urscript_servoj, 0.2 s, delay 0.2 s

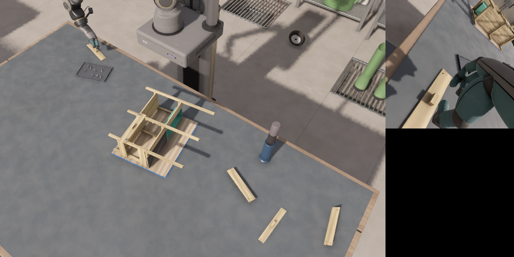R joints 54 57 -14 85 -144 -73 18, 270 -306 37, 0 -1 -100, 25 97 -1, 15, tips 14 20 90, 14 59 91, 6 36 62. Torso joints 572. Base. Camera 1033 854 1138, -48 -35 -81, -60 80 1
servoj([0.9469, 1.0026, -0.2360, 1.4913, -2.5218, -1.2690, 0.3225])
rq_move(206)
set_thumb([0.014, 0.020, 0.090])
set_index([0.014, 0.059, 0.091])
set_middle([0.006, 0.036, 0.062])
set_torso([0.572])
set_base([0.000, 0.000, 0.0000])

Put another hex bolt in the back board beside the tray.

servoj([0.8494, 0.9698, -0.1845, 1.5367, -2.4895, -1.2151, 0.3217])
rq_move(255)
set_thumb([0.016, 0.035, 0.085])
set_index([0.017, 0.044, 0.086])
set_middle([0.006, 0.036, 0.057])
